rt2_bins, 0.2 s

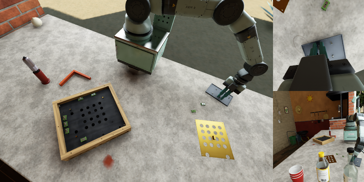R 8 566 22, 32 -13 -94, -39 -92 -1, 11. Camera 604 231 644, -51 -19 -84, -44 89 6

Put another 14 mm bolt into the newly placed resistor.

0 128 128 127 128 128 128 225
